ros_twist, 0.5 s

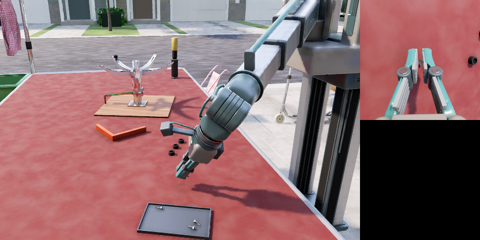R 637 482 47, 32 -44 -84, -21 -90 39, 6. Base. Camera 783 1169 456, -19 -91 -36, -98 20 0

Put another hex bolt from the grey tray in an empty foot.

twist: {linear: {x: -0.070, y: -0.118, z: 0.014}, angular: {x: -0.16, y: -1.06, z: -0.42}}
gripper: {position: 0.004}
cmd_vel: {linear: {x: 0.000, y: 0.000}, angular: {z: 0.000}}
